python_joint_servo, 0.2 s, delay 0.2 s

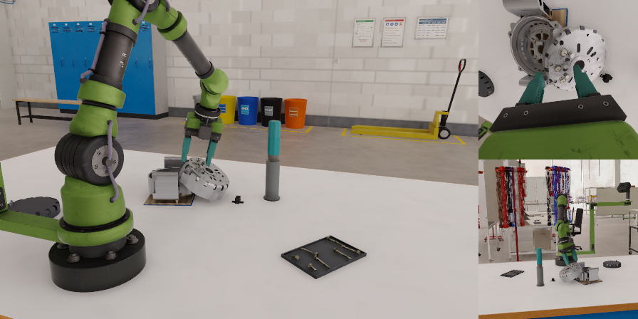R joints 15 18 2 111 5 61 108, 388 -19 119, 8 29 -95, 50 -84 -21, 57. Camera -504 -452 383, 91 31 -26, 33 -94 1
arm.servo_j([0.253, 0.314, 0.042, 1.943, 0.089, 1.057, 1.892])
arm.gripper.move(0.057)

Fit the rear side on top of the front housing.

arm.servo_j([0.235, 0.333, 0.048, 1.975, 0.121, 0.984, 1.915])
